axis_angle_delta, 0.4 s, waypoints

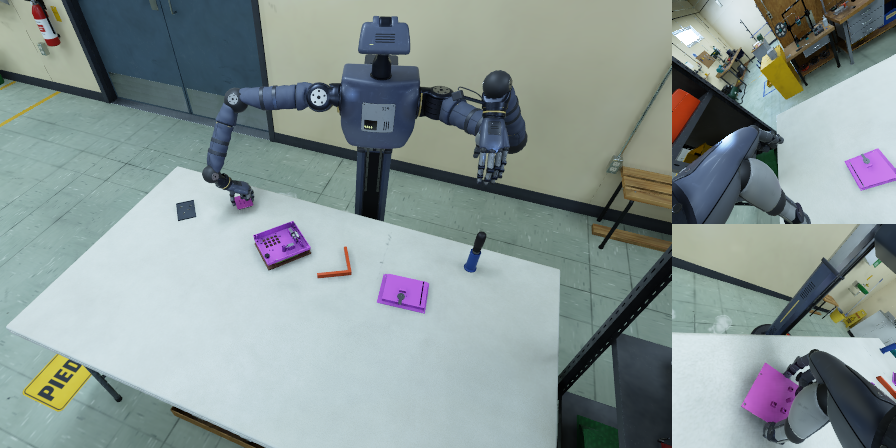R 189 -570 786, 0 0 -100, -48 88 0, 46, tips 15 4 125, 15 86 126, 7 45 64, -10 42 57, -21 41 52. L 555 286 1318, 0 0 -100, -100 0 0, 96, tips 15 12 123, 21 -106 124, 4 -106 125, -13 -107 122, -28 -104 102. Base. Camera 1526 -25 2042, -70 -7 -71, -10 100 0

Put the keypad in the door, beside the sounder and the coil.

right position: 1.5 0.3 4.0; rotation: -0.09 0.08 -0.99 7.4; gripper: 3.1; thumb: 0.1 0.8 0.0; index: 0.1 -0.9 0.0; middle: 0.0 0.0 0.0; ring: 0.0 0.0 0.0; little: 0.1 -0.1 0.1
left position: 0.0 0.0 0.0
base: 0.0 0.0 -0.1
